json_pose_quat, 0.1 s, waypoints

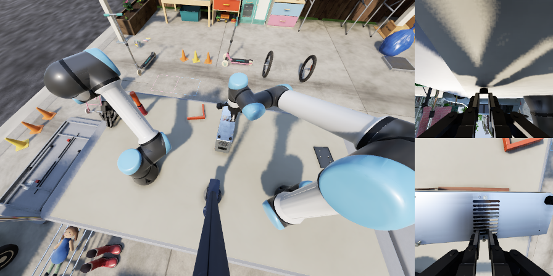R 424 -51 196, 13 -9 -99, 99 -3 13, 14. L 346 804 31, -80 -14 -58, 17 -99 0, 15. Camera -95 12 846, 48 9 -87, 18 -98 0
{"right": {"position": [0.424, -0.051, 0.196], "rotation": [0.077, 0.716, 0.693, 0.015], "gripper": 0.014}, "left": {"position": [0.346, 0.804, 0.031], "rotation": [0.041, 0.885, 0.075, -0.457], "gripper": 0.015}}

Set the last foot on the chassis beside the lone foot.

{"right": {"position": [0.424, -0.052, 0.197], "rotation": [0.076, 0.716, 0.693, 0.015]}, "left": {"position": [0.343, 0.803, 0.035], "rotation": [0.036, 0.917, 0.079, -0.389], "gripper": 0.000}}
